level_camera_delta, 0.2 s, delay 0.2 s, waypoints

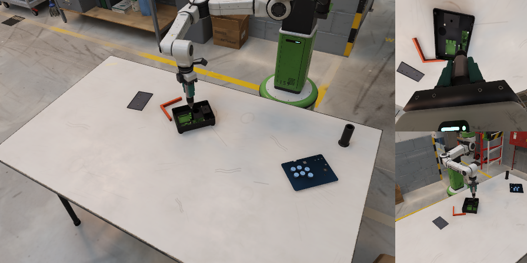R -123 910 1117, 0 100 -1, 56 0 -83, 33. Base. Camera 1897, -7 73 68, 100 9 0

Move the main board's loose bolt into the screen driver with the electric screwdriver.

R500500500500478500467 B500500500
